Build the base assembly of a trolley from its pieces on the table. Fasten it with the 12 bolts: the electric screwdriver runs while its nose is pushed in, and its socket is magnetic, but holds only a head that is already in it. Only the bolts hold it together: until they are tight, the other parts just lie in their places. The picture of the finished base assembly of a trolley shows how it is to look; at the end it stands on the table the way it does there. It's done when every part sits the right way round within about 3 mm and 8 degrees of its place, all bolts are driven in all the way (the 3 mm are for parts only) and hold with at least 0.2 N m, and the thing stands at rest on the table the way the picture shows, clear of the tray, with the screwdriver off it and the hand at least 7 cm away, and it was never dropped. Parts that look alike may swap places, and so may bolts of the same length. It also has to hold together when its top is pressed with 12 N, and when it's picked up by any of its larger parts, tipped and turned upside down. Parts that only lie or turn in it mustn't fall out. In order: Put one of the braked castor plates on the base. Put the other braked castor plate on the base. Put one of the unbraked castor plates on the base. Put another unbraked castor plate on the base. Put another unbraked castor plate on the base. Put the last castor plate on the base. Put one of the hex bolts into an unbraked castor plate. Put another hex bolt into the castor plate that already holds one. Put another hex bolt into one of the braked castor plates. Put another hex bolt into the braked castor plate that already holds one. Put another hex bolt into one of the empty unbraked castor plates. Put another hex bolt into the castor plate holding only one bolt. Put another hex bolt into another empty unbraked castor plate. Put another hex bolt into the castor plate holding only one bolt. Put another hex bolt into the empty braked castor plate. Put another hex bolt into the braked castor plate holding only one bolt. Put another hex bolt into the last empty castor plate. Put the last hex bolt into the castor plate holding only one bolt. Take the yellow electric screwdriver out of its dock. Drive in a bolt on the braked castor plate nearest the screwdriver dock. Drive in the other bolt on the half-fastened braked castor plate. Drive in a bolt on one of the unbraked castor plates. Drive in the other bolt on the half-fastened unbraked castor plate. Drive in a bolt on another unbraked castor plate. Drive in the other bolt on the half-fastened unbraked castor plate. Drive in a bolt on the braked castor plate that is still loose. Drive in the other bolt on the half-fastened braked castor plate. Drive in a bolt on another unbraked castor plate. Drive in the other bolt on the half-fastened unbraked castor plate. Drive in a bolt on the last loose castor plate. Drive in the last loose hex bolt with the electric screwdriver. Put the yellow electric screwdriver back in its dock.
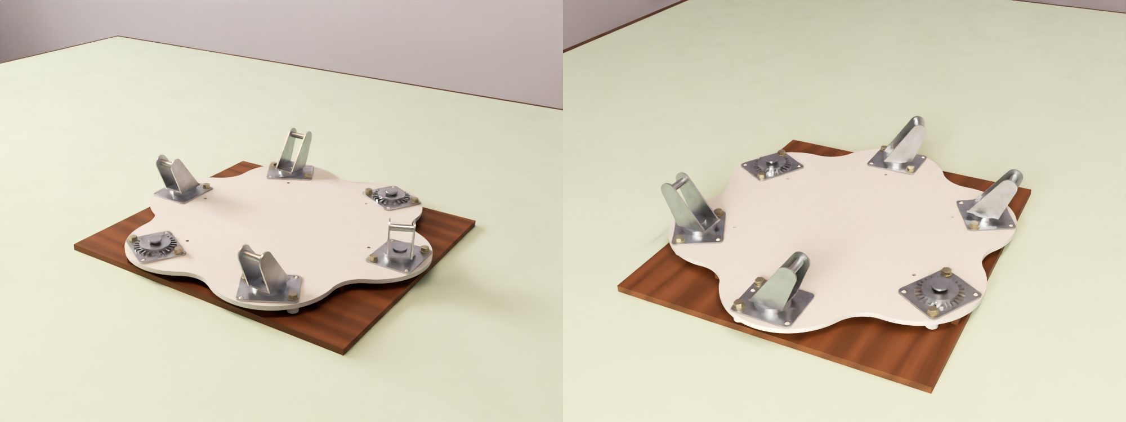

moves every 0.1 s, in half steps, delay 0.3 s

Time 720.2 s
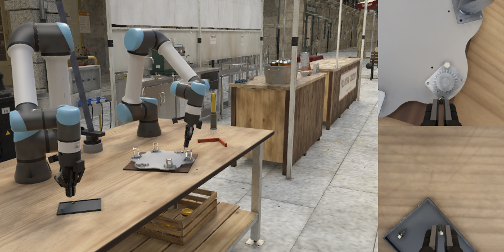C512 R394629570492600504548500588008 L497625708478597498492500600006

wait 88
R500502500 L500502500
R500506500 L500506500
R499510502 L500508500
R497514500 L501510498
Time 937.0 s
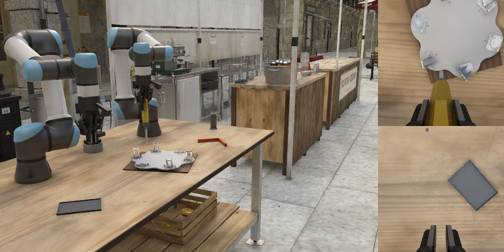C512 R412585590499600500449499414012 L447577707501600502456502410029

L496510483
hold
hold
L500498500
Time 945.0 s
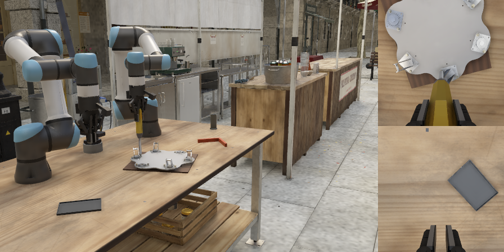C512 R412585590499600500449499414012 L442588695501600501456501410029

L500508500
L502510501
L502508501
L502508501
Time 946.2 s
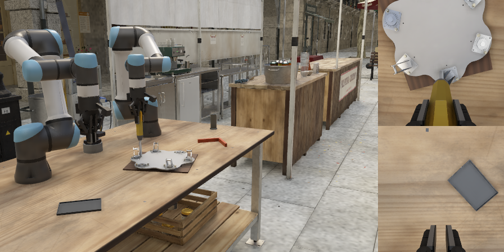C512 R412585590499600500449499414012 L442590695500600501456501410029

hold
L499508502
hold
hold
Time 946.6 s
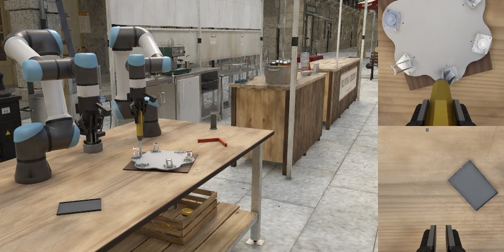C512 R412585590499600500449499414012 L442591694500600501456501410029

hold
L499508502
hold
L500508500
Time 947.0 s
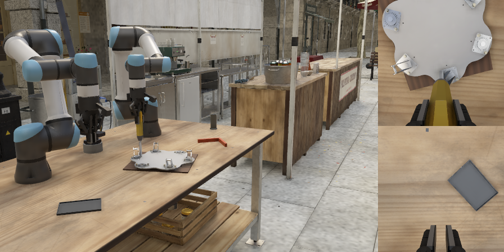C512 R412585590499600500449499414012 L442591695500600501456501410029

hold
hold
hold
hold
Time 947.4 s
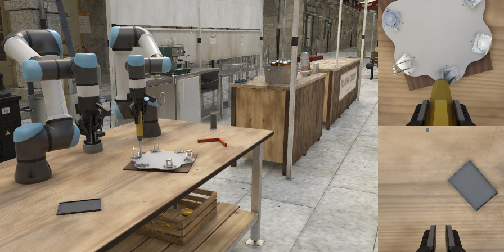C512 R412585590499600500449499414012 L442591694500600501456501410029

hold
hold
hold
hold
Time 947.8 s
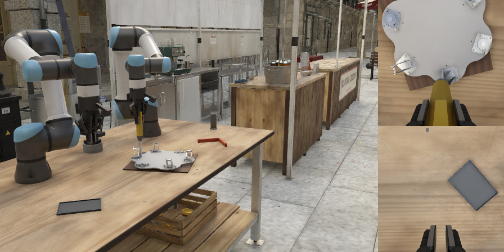C512 R412585590499600500449499414012 L442591694500600501456501410029

hold
hold
hold
hold
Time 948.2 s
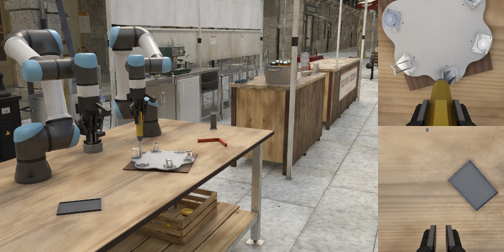C512 R412585590499600500449499414012 L442591694500600501456501410029

hold
hold
hold
hold
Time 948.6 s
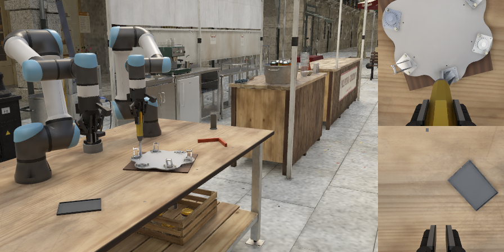C512 R412585590499600500449499414012 L442591695500600501456501410029

hold
hold
hold
hold
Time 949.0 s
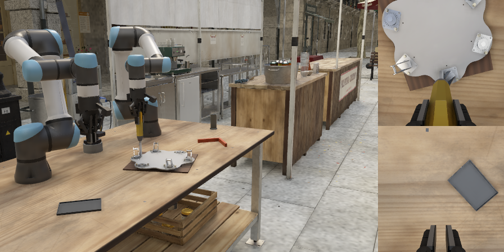C512 R412585590499600500449499414012 L442591695500600501456501410029

hold
hold
hold
hold
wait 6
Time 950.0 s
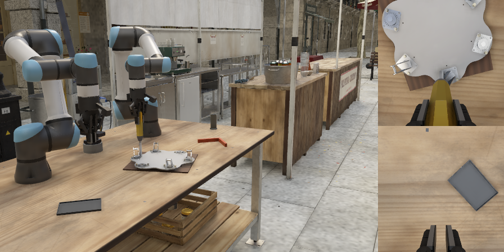C512 R412585590499600500449499414012 L442591694500600501456501410029

hold
hold
hold
hold
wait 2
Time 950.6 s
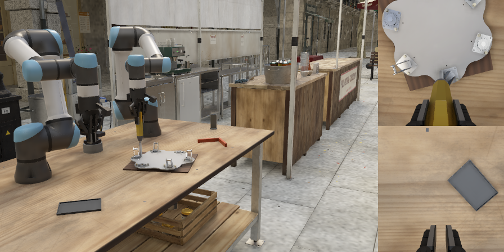C512 R412585590499600500449499414012 L442591694500600501456501410029

hold
hold
hold
hold
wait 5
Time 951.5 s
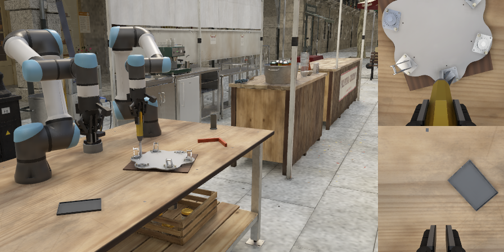C512 R412585590499600500449499414012 L442591694500600501456501410029

hold
hold
hold
hold
hold
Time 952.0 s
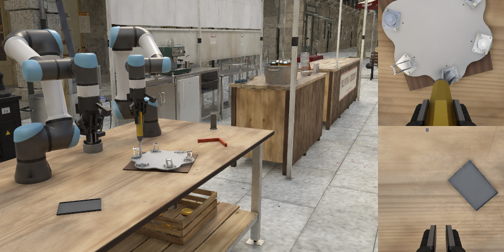C512 R412585590499600500449499414012 L442591694500600501456501410029

hold
hold
hold
hold
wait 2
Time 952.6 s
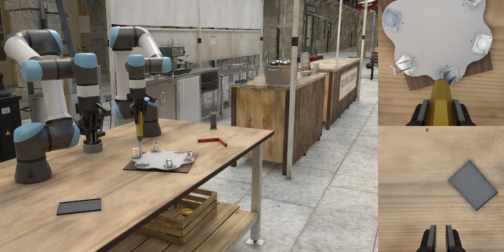C512 R412585590499600500449499414012 L442591694500600501456501410029

L499502502
L499496502
L500484500
L500468500
L500446500
L497436497
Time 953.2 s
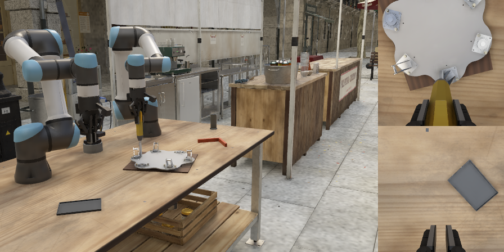C512 R412585590499600500449499414012 L442590695501600501456501410029

L489436491
L478446482
L470468470
L465492463
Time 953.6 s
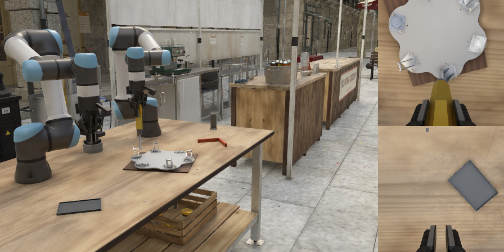C512 R412585590499600500449499414012 L442581694501600501456501410029

L469514472
L477522481
L489520491
L495514496
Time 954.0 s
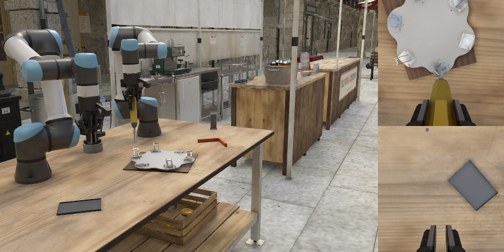C512 R412585590499600500449499414012 L436574689501600502456502410029

hold
hold
hold
hold
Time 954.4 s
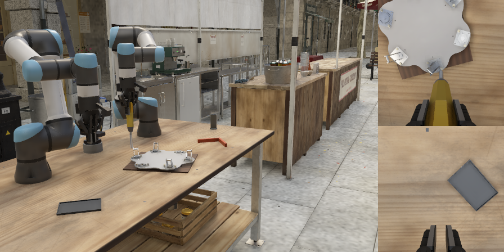C512 R412585590499600500449499414012 L433578686501600501456501410029

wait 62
L500500500
L500506500
L501516498
L501526498
L502534501
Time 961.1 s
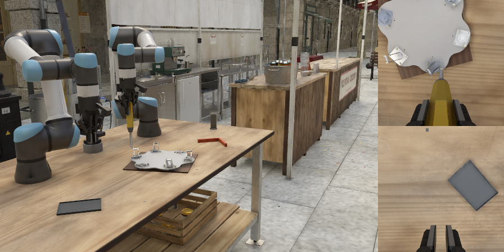C512 R412585590499600500449499414012 L433578686501600501456501410029

L500532500
L500524500
L498516499
L500512500
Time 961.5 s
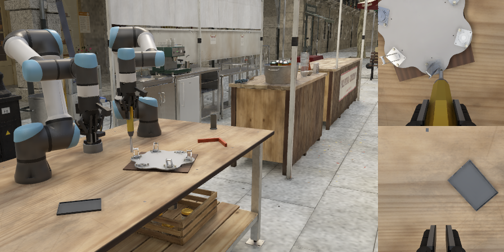C512 R412585590499600500449499414012 L433584686501600501456501410029

L500508500
L500508500
L498508499
L498508499
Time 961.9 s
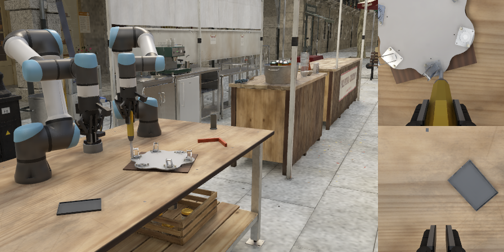C512 R412585590499600500449499414012 L433589686501600501456501410029

L500508500
L500508500
hold
hold
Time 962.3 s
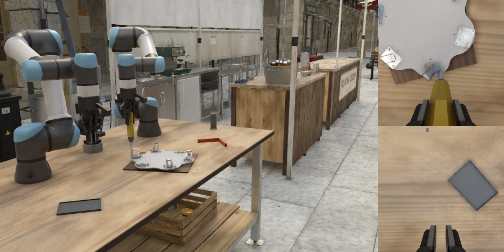C512 R412585590499600500449499414012 L433590686501600502456502410029

hold
hold
hold
L500508500
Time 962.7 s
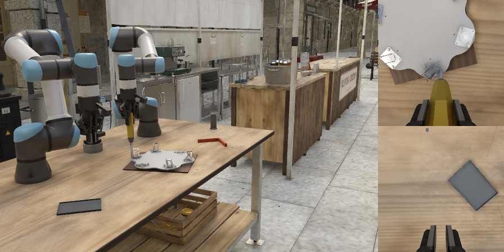C512 R412585590499600500449499414012 L433590686501600502456502410029

hold
hold
hold
L500506503
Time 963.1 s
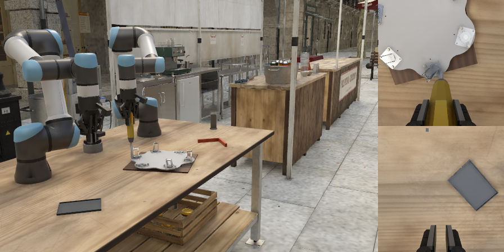C512 R412585590499600500449499414012 L433590686501600502456502410029

L500508503
hold
hold
L500508500
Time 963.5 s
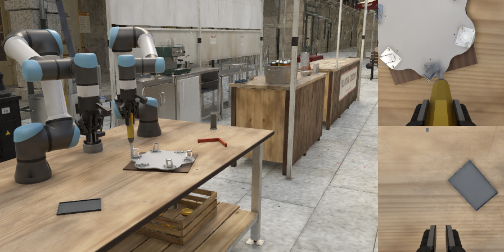C512 R412585590499600500449499414012 L433591686501600502456502410029

hold
hold
L500508503
hold
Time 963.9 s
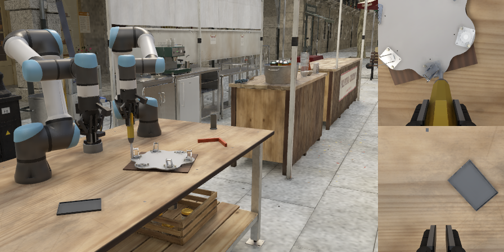C512 R412585590499600500449499414012 L433591686500600501456501410029

hold
L500508500
hold
hold
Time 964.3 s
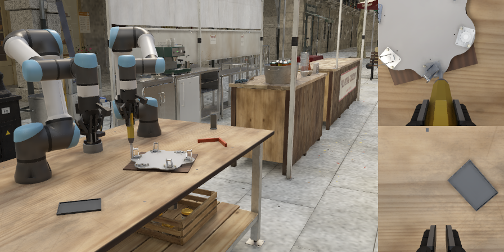C512 R412585590499600500449499414012 L433591686500600501456501410029

hold
hold
hold
hold
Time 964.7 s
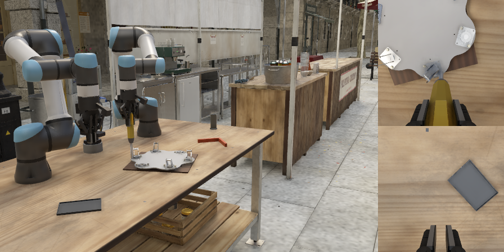C512 R412585590499600500449499414012 L433591686500600501456501410029

hold
hold
hold
L500508503500502500500
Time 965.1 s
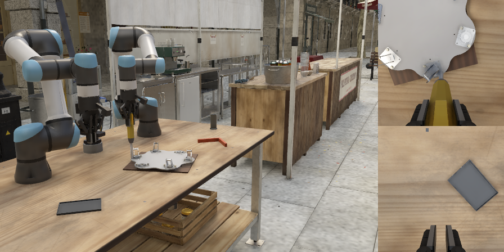C512 R412585590499600500449499414012 L433591686500600501456501410029

hold
L500506500
L500506500
hold
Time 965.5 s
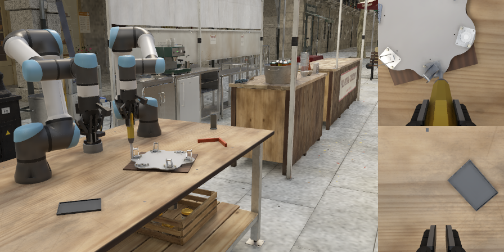C512 R412585590499600500449499414012 L433591686500600501455501411029

hold
hold
hold
hold
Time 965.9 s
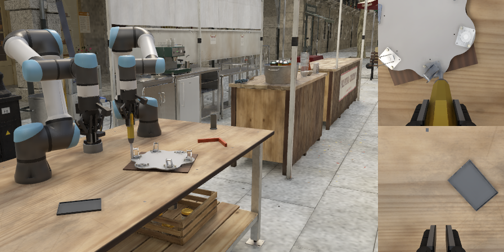C512 R412585590499600500449499414012 L433591686500600501455501411029

hold
L502502501
L500494500
L500480500
